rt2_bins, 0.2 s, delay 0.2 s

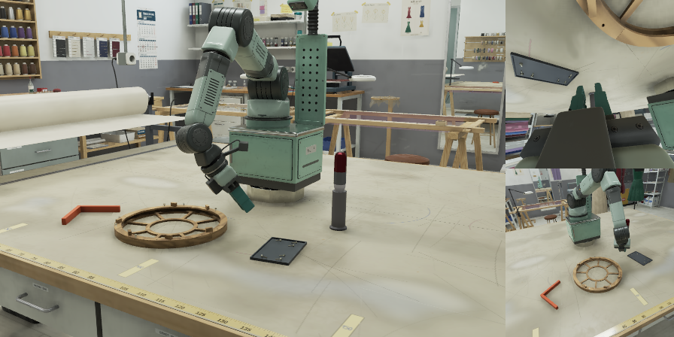R 401 139 90, -43 40 -81, -62 -78 -6, 20. Camera 1460 827 465, -83 -52 -22, -53 85 0

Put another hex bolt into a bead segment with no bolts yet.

0 139 147 126 117 114 106 208
